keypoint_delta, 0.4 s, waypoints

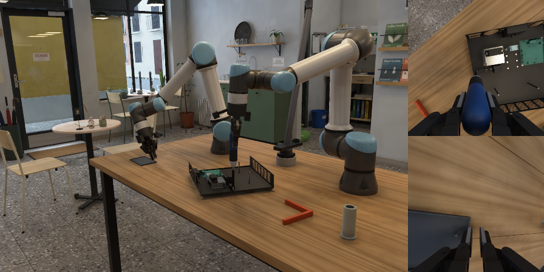R -295 519 1851, 33 91 -26, 72 -42 -55, 12. L 111 335 1370, -8 100 0, -3 0 100, 32. Camera 567, -1 22 97, 100 3 0

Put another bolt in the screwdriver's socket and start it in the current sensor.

R500500500 L500500502501499468500499532
